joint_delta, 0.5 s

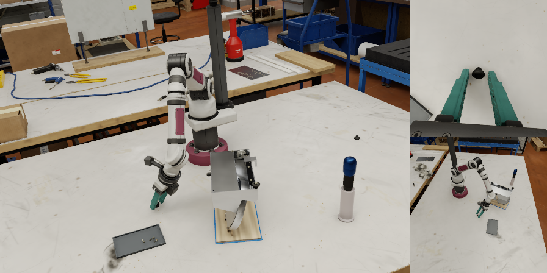R joints 32 50 102 -52 57 -50, 243 -279 19, -43 -26 -87, -53 85 0, 32. Camera 1382 -471 818, -85 29 -45, 37 92 -10

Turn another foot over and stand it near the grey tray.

R502505500498495504468
